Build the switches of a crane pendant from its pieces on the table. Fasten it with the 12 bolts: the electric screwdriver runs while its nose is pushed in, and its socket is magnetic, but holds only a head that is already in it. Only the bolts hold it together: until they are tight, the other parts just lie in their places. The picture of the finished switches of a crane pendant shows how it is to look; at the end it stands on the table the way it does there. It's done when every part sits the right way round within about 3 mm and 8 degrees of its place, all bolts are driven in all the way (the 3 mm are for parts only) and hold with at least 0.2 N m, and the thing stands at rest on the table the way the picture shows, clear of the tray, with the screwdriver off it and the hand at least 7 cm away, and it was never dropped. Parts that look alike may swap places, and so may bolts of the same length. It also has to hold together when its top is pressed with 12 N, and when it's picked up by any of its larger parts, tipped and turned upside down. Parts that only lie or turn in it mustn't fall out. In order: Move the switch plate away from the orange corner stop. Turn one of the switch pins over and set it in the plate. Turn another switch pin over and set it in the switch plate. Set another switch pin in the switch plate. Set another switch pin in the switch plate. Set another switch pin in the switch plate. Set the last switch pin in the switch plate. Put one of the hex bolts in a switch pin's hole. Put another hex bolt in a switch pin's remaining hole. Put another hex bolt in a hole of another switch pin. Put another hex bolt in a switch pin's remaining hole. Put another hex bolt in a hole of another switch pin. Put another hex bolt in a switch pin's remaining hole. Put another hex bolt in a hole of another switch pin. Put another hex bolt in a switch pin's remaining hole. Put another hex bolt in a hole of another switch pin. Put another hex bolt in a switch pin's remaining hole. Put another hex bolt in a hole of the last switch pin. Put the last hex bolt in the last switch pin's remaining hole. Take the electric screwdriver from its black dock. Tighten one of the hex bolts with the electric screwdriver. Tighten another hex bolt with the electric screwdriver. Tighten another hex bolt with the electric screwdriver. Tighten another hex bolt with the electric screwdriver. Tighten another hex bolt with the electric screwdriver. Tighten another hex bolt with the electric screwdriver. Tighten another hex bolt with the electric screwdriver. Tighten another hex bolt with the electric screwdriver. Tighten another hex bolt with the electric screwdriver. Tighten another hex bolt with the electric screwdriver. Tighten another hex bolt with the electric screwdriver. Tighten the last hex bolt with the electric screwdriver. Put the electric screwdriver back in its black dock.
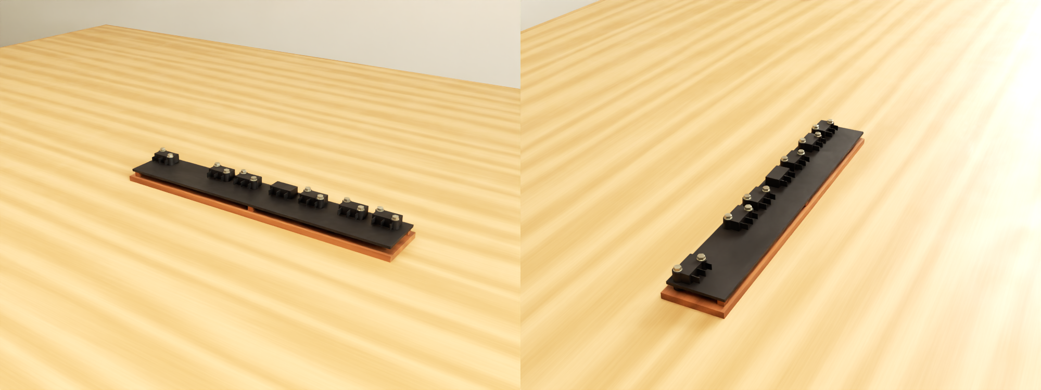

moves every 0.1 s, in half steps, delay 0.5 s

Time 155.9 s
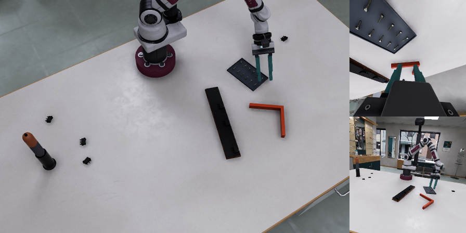C559 R590778460514578439595473487031

R551506601541526489500
R551510603541528491500
R551516603544526494500
R551520603547524498500
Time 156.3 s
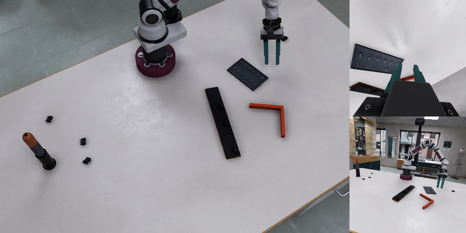C559 R599779481511588454588470463031

R547522594544520496500
R543526583540516495500
R532530561530512497500
R523532538522508497500
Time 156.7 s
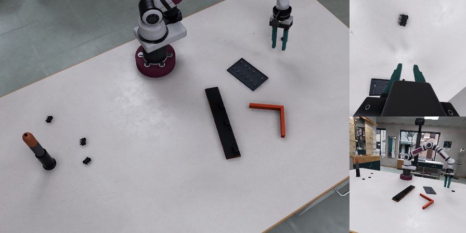C559 R609781503509597479577480439031

R513528520514504497500
R506520507
R502510502
R502504500
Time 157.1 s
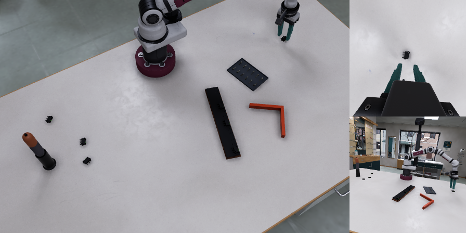C559 R617787519509600504568497427031

hold
hold
hold
hold
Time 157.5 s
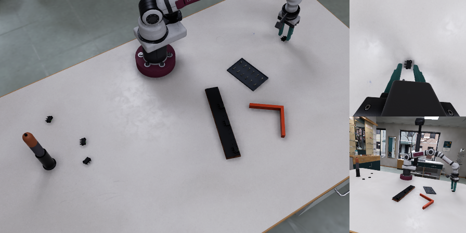C559 R619791522510599510567500426031

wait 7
R500502500
R500506500
R500510500
R500512500
R500510500
R500506500
R500504500
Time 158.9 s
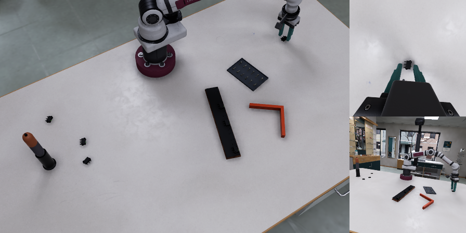C559 R619792522510599510567500426031

hold
hold
R500500500500500500497
R500500500500500500496
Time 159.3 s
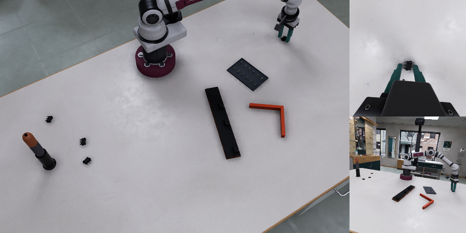C559 R619794522510599510567500426031

R500500500500500500508
R500500500500500500497
hold
hold
R500500500500500500497
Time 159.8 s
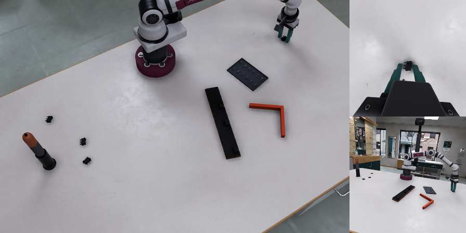C559 R619794522510599510567500426031

hold
hold
hold
hold
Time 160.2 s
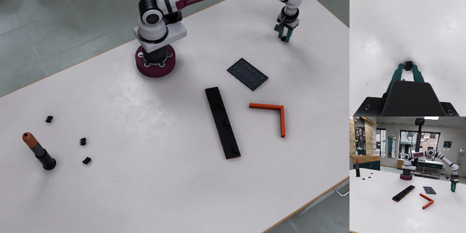C559 R619794522510599510567500426025

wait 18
R500498500
R498490498
R492480493500498500500
R480472484500494500500
R467466472500490502500
R454466459500484502500
R441470447500478502500
R429478438500474502500
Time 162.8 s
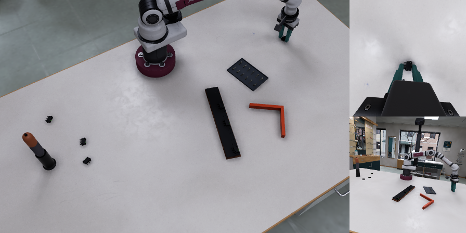C559 R619793522510599510567500426023

R421486429498472502500
R418492426498470502500
R419494428498470502500
R419496430498470502500
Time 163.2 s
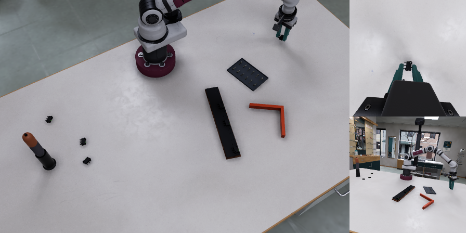C559 R611786515510599511573500432023

R419498430498470502500
R419498430499472504500
R419496430497472505500
R417498430497470503500
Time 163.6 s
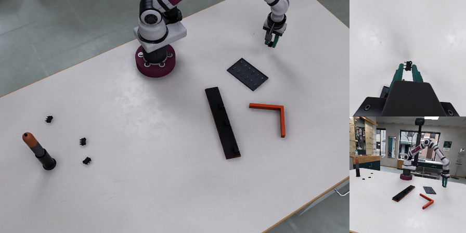C559 R596783500508599513586500448023

R417502430498470502500
R417502428498470502500
R414500427498470502500
R415502429498470502500
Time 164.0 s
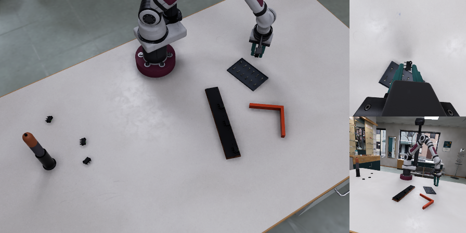C559 R578782484505599514595500470023

R419508430497470503500
R429512436497474505500
R439512446499478504500
R450516458498482502500
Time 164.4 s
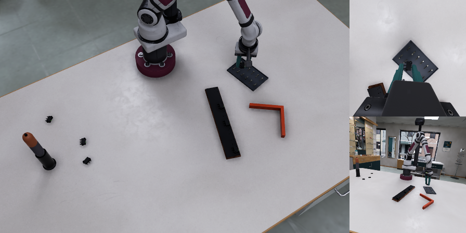C559 R563782471503599515599499488023

R460518468498486502500
R475520479498490502500
R487520487498494500500
R495516495
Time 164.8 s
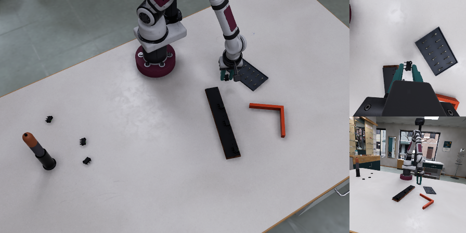C559 R547784458499599515600500507023

R498510498
hold
hold
hold
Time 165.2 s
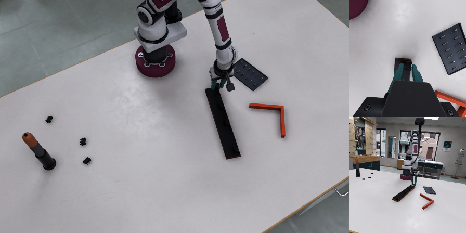C559 R540787452498599515599500517023

hold
hold
hold
hold
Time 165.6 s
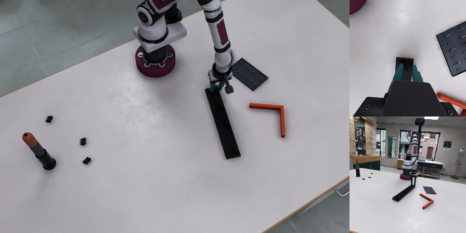C559 R540789452498599514599500517023

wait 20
R500502500
R500506500
R500506500
R502504500
R500504500
R500504500
R500504500
hold
hold
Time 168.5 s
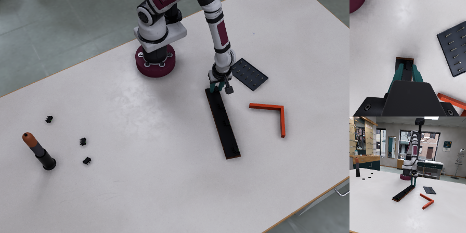C559 R540790452498599514599500517023

hold
hold
hold
hold
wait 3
